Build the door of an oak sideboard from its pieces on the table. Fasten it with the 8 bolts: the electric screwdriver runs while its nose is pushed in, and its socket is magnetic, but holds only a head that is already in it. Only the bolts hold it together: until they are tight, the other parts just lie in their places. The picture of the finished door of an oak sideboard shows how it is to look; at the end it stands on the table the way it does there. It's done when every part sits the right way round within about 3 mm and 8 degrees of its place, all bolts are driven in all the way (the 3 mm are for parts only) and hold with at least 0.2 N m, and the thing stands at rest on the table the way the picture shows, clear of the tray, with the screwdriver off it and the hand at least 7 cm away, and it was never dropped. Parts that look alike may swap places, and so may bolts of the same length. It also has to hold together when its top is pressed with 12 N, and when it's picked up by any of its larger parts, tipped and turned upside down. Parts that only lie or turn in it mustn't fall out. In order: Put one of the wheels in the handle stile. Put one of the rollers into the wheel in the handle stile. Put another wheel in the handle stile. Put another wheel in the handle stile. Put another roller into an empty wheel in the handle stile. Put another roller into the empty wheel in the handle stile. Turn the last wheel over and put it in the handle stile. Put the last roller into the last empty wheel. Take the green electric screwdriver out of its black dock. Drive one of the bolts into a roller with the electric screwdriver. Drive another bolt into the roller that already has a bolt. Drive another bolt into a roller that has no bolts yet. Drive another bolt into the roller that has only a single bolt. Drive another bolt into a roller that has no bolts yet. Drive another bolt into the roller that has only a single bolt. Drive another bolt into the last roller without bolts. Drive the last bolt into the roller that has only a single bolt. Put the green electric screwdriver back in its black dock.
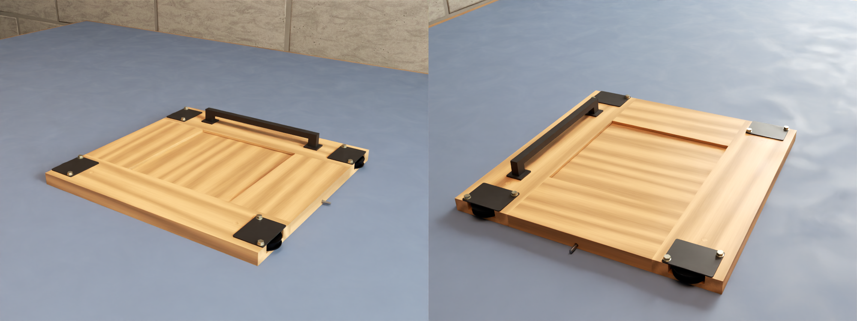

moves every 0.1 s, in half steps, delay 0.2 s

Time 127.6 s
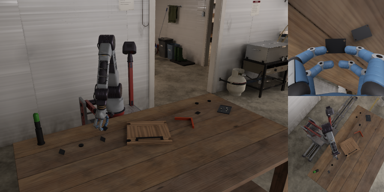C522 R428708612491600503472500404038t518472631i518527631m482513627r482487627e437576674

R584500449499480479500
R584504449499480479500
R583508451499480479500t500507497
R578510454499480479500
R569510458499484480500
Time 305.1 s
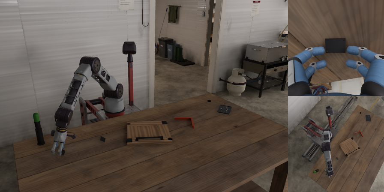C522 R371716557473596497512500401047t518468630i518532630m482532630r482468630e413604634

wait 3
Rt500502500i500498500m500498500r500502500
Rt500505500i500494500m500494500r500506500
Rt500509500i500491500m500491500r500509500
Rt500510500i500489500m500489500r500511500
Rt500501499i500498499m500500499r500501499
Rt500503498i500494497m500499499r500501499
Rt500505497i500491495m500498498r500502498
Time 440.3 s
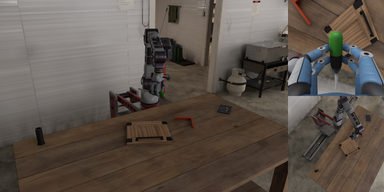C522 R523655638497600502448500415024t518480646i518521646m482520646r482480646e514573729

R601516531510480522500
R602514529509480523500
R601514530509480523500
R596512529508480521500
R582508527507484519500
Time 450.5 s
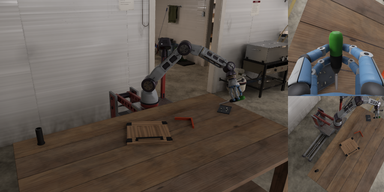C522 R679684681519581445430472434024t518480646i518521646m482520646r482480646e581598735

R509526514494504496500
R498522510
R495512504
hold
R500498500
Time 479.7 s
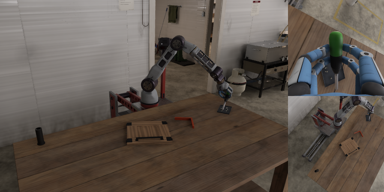C522 R671693719551584519574469441024t518480646i518521646m482520646r482480646e565587732

R439472418516518492500i499457474m499459476r499541475
R436474417516518492500i499457474m499459476r499541475
R437476419515516490500i499457474m499459476r499541475
R437476419515516490500i499457474m499459476r499541475
R436476422514516491500i499457474m499459476r499541475
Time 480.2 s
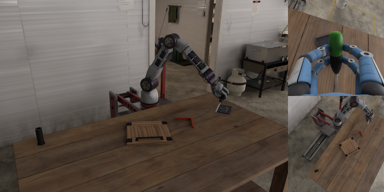C522 R657686701560577522562473427024t518480646i518521646m482520646r482480646e552582725

R434476423513516489500i499457474m499459476r499541475
R432478422512516488500i499457474m499459476r499541475
R430482423513516489500i499457474m499459476r499541475
R430484423513514489500i499457474m499459476r499541475
R429484425512514488500i499457474m499459476r499541475
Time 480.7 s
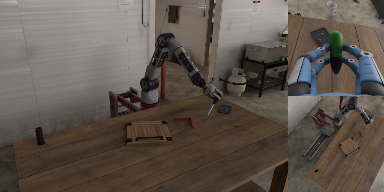C522 R637679677572566522546479414024t518480646i518521646m482520646r482480646e541580718

R430486427512514488500i499457474m499459476r499541475
R431486429511514486500i499457474m499459476r499541475
R430488427509514487500i499457474m499459476r499541475
R425486427509514487500i499457474m499459476r499541475
R422486429509514487500i499457474m499459476r499541475
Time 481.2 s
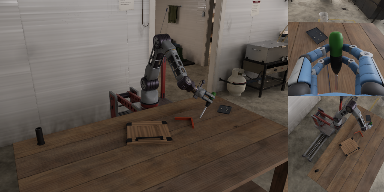C522 R618674657582554519532485406024t518480646i518521646m482520646r482480646e532581710

R421488431508514485500i499457474m499459476r499541475
R423488432508514485500i499457474m499459476r499541475
R423490431507514486500i499457474m499459476r499541475
R423492431507514486500i499457474m499459476r499541475
R419492432506512484500i499457474m499459476r499541475
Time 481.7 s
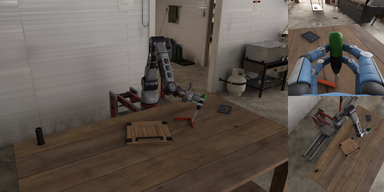C522 R599671640590542513519489402024t518480646i518521646m482520646r482480646e523584701

R416494436506512484500i499457474m499459476r499541475
R415496439506514484500i499457474m499459476r499541475
R416496440506514484500i499457474m499459476r499541475
R414498441503514483500i499457474m499459476r499541475
R413500444503514483500i499457474m499459476r499541475
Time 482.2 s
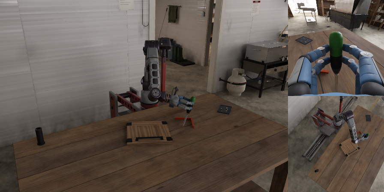C522 R577669622596529503505493400024t518480646i518521646m482520646r482480646e513589690

R413500444503512483500i499457474m499459476r499541475
R413498444501512484500i499457474m499459476r499541475
R420502448501512484500i499457474m499459476r499541475
R428506457499512485500i499457474m499459476r499541475
R440512467501510488500i499457474m499459476r499541475
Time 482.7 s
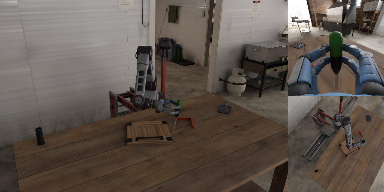C522 R551668605599512491491497400024t518480646i518521646m482520646r482480646e500598680

R452514474500508491500i499457474m499459476r499541475
R472518482499504494500i499457474m499459476r499541475
R488520493i499457474m499459476r499541475
R497514499i499457474m499459476r499541475
Ri499457474m499459476r499541475
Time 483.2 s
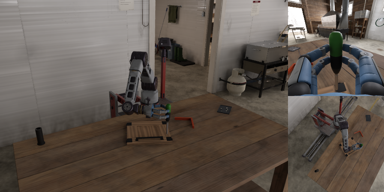C522 R536671596599502483483498401024t518480646i518521646m482520646r482480646e492605674

Ri499457474m499459476r499541475
Ri499457474m499459476r499541475
Ri499457474m499459476r499541475
Ri499457474m499459476r499541475
Ri499457474m499459476r499541475
Ri499457474m499459476r499541475
Ri499457474m499459476r499541475
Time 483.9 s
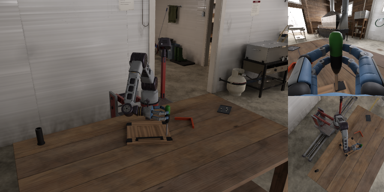C522 R536673596599502483483498401024t518480646i518521646m482520646r482480646e491607673

Ri499457474m499459476r499541475
Ri499457474m499459476r499541475
Ri499457474m499459476r499541475
Ri499457474m499459476r499541475
Ri499457474m499459476r499541475
Ri499457474m499459476r499541475
Ri499457474m499459476r499541475
Ri499457474m499459476r499541475
Ri499457474m499459476r499541475
Ri499457474m499459476r499541475
Ri499457474m499459476r499541475
Ri499457474m499459476r499541475
Ri499457474m499459476r499541475
Ri499457474m499459476r499541475
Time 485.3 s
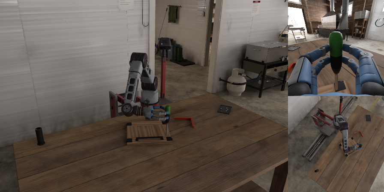C522 R536673596599502483483498401024t518480646i518521646m482520646r482480646e491607673

Ri499457474m499459476r499541475
Ri499457474m499459476r499541475
Ri499457474m499459476r499541475
Ri499457474m499459476r499541475
Ri499457474m499459476r499541475
Ri499457474m499459476r499541475
Ri499457474m499459476r499541475
Ri499457474m499459476r499541475
Ri499457474m499459476r499541475
Ri499457474m499459476r499541475
Ri499457474m499459476r499541475
Ri499457474m499459476r499541475
Ri499457474m499459476r499541475
Ri499457474m499459476r499541475
Ri499457474m499459476r499541475
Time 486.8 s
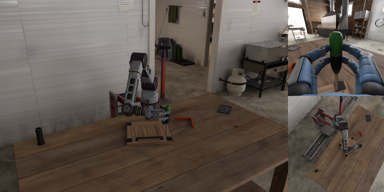C522 R536673596599502483483498401024t518480646i518521646m482520646r482480646e491607673

Ri499457474m499459476r499541475
Ri499457474m499459476r499541475
Ri499457474m499459476r499541475
Ri499457474m499459476r499541475
Ri499457474m499459476r499541475
Ri499457474m499459476r499541475
Rt501530485i499457473m499459475r499541475
Ri499457473m499459475r499541475
Ri499457474m499459476r499541475
Ri499457474m499459476r499541475
Ri499457474m499459476r499541475
Ri499457474m499459476r499541475
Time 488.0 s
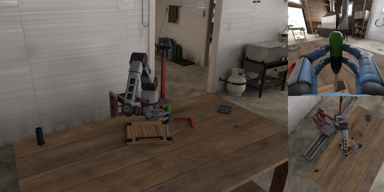C522 R536673596599502483483498401024t519480646i518521646m482520646r482480646e491607673

Ri499457474m499459476r499541475
R500500500i499457474m499459476r499541475
R503504501i499457474m499459476r499541475
R505508502i499457474m499459476r499541475
R504506503i499457474m499459476r499541475
R501504502i499457474m499459476r499541475
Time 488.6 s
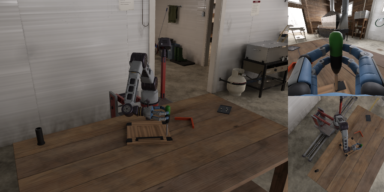C522 R536673596599502483483498401024t519480646i518521646m482520646r482480646e491607673

R500502500i499457474m499459476r499541475
R500504500i499457474m499459476r499541475
Ri499457474m499459476r499541475
R500502500i499457474m499459476r499541475
R500502500i499457474m499459476r499541475
